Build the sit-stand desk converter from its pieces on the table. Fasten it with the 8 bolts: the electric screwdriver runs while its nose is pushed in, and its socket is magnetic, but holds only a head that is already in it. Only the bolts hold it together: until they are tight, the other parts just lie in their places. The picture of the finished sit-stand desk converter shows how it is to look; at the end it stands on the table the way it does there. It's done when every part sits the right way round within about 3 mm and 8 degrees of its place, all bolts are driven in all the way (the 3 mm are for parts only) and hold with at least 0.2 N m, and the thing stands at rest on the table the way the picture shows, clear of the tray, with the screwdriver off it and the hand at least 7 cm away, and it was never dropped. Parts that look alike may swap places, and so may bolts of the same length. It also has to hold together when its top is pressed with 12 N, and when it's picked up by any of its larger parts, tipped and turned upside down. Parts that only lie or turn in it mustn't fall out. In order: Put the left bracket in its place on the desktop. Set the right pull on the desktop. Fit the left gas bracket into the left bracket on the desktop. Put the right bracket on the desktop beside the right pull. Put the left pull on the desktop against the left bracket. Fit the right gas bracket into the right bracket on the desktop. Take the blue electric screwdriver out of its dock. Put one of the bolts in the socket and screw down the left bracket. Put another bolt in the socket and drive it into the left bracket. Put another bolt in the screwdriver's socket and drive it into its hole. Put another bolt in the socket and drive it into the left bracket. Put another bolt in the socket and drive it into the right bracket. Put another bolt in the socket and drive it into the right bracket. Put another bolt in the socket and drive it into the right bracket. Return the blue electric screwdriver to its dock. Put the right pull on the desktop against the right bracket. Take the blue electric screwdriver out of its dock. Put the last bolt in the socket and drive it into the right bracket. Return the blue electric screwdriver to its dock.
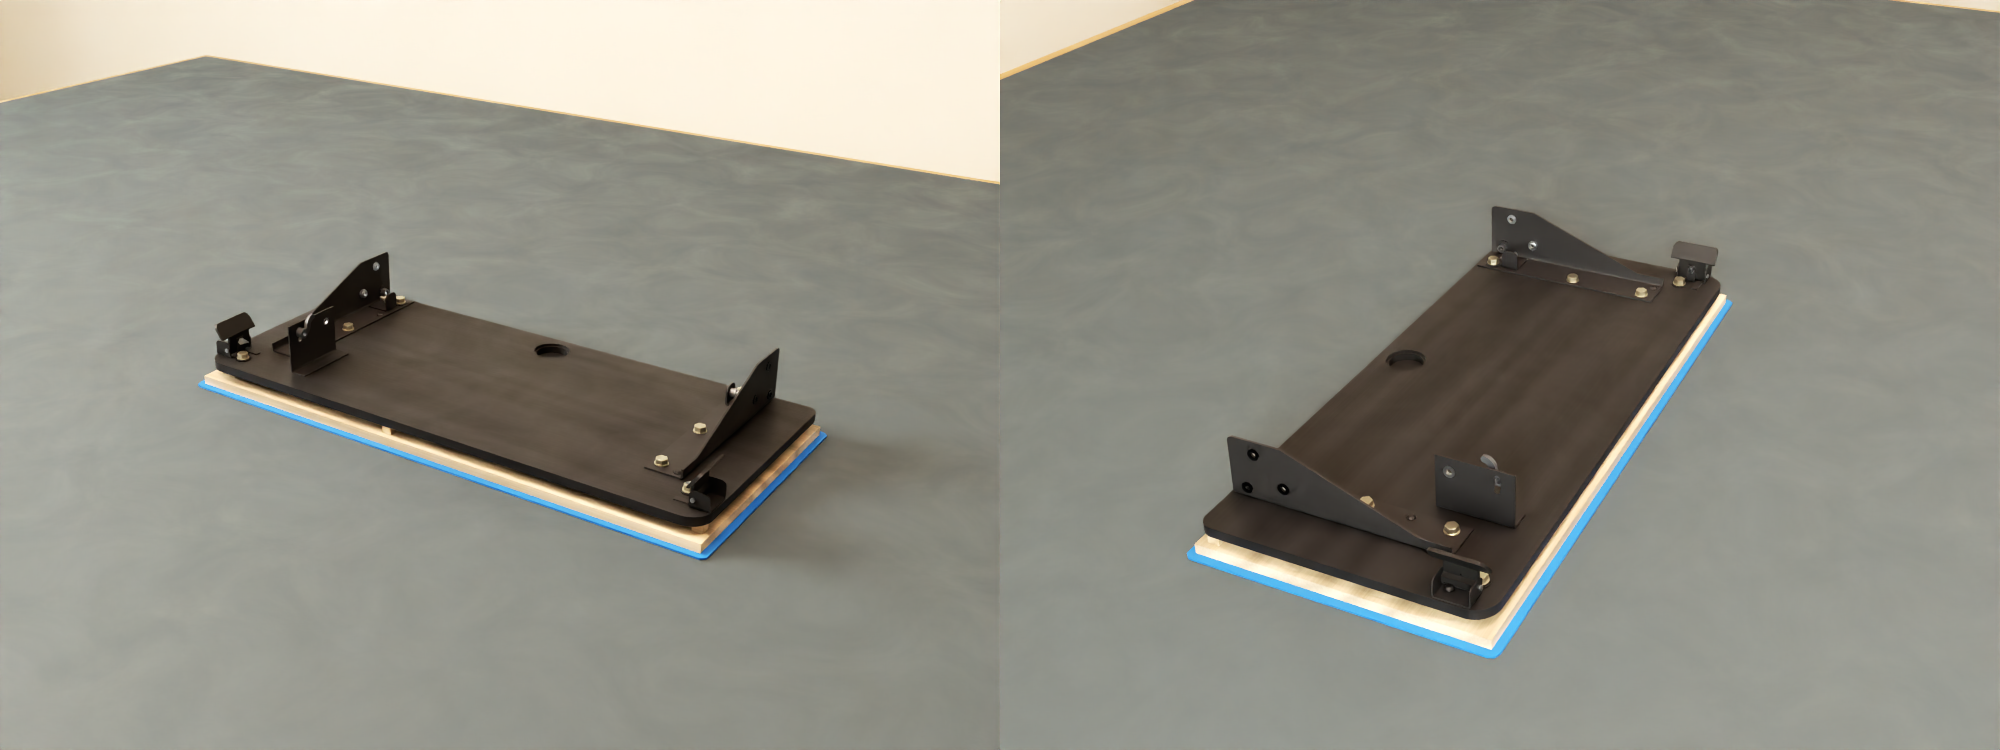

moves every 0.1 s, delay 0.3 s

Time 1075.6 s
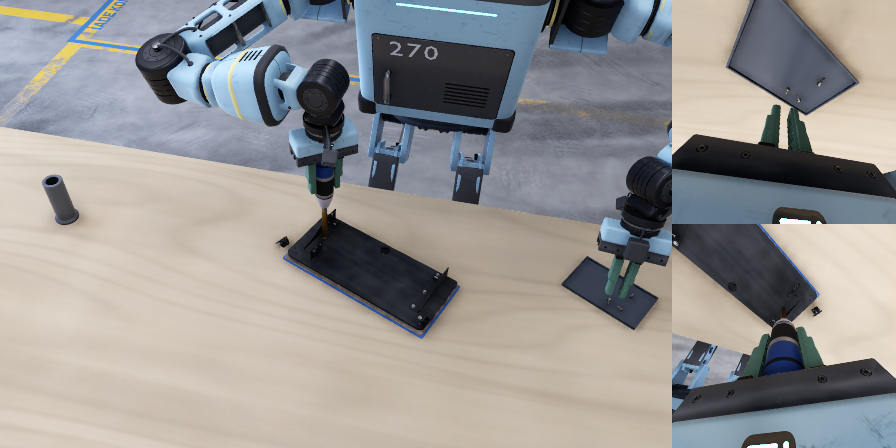C546 R495698469499600500406500465035e427655501 L627725429488593465594500467012e691638485

hold
hold
hold
hold
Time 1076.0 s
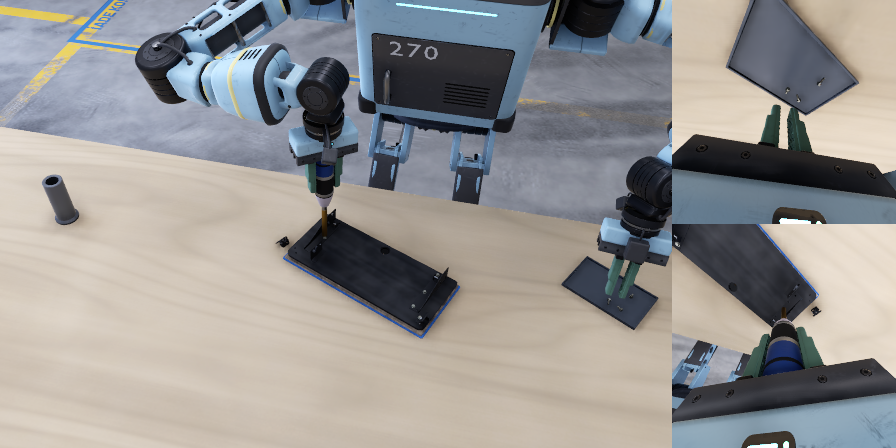C546 R495697469499600500406500465035e427655501 L627726429488593465594500467012e691638485

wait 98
L500500500500500500497
R500496500 L500502500
R501492500 L500504500500501500500
R501486500e499488496 L500507500
R500481501e497480495 L500509500500502500500
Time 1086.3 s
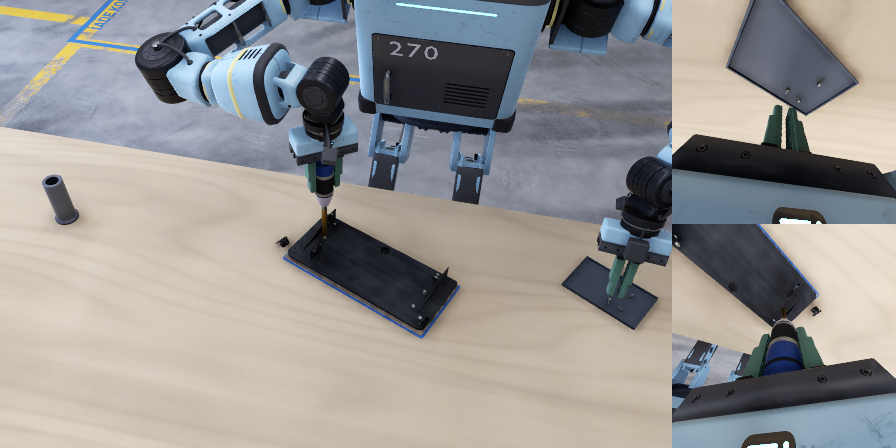C546 R495697469499600501406500465035e427655501 L627726429488593465594500467008e691638485

R499482501 L499510500
R500487500 L499511500500502500500e497501494
R500492499 L500509499
L500507499499501501500
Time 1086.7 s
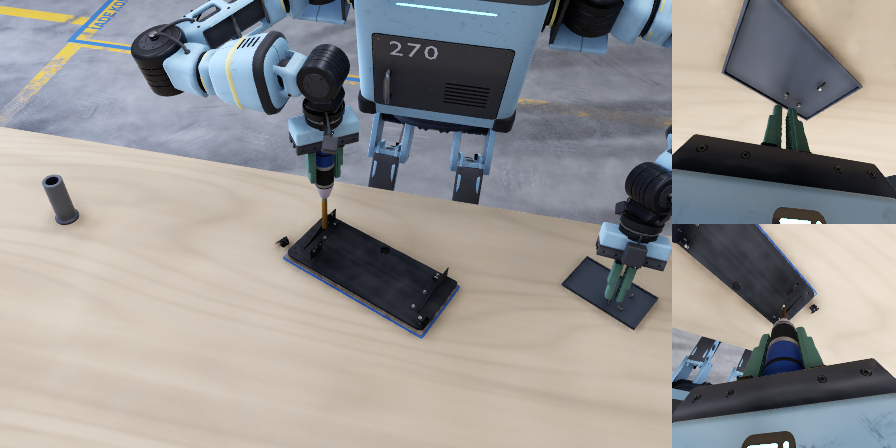C546 R495691469499600500406500465035e426650500 L627729429487593466594500465008e691639484

L500506501
L500502500500500500500
hold
hold
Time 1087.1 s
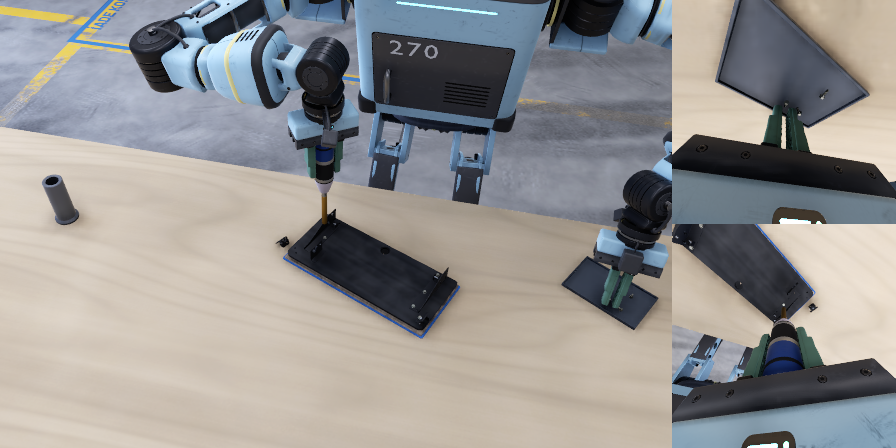C546 R495688469500600501406500465035e426647499 L627733429486593465593501463008e690640482

hold
L500500500
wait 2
L500501500
hold
L500502500
hold
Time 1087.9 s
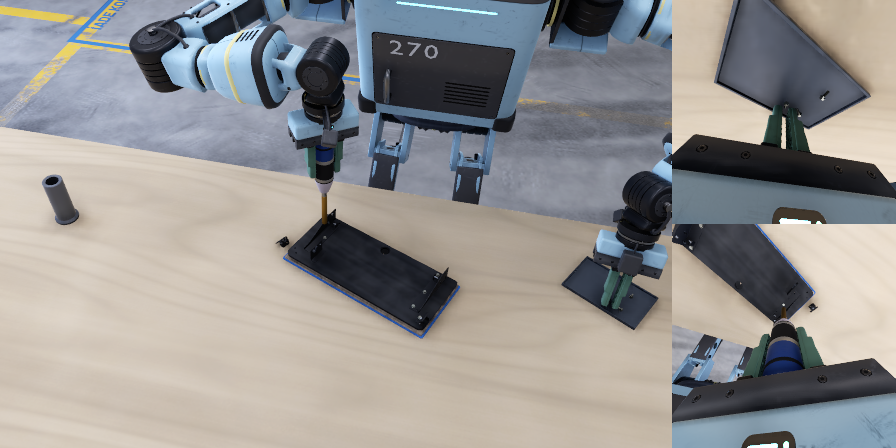C546 R495688469499600500406500465035e426647499 L627733429486593465593500463008e690640482

L500501500
L500502500
L500500500
hold
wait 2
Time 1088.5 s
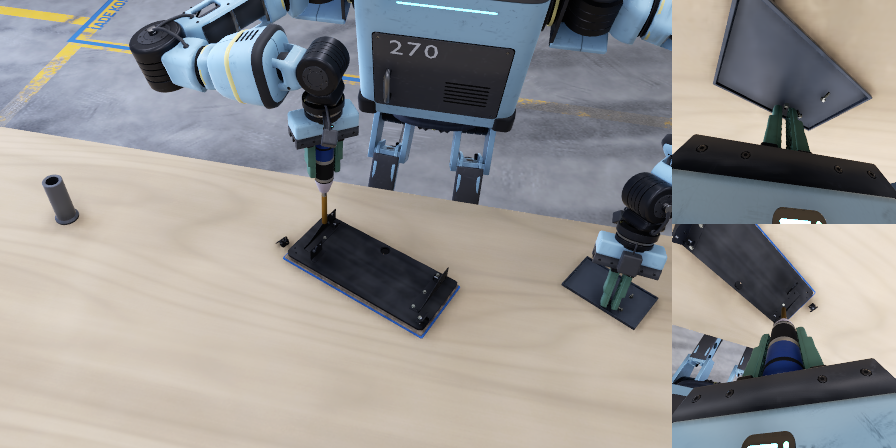C546 R495688469499600500406500465035e426647499 L627734429486593465593500463008e689640481

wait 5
L500501500
L500501500500500500497
hold
hold
L500501501500500500497
hold
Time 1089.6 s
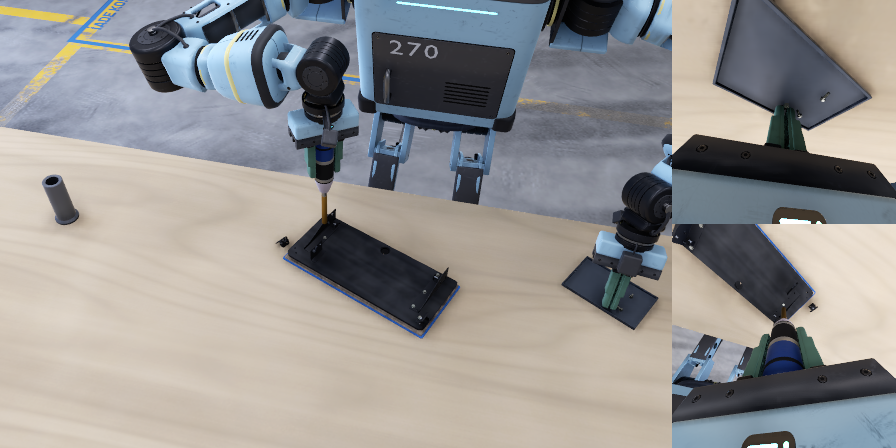C546 R495688469499600500406500465035e426647499 L627734429486593465593500463002e689640481

L500501500
L500501500500500500504
hold
hold
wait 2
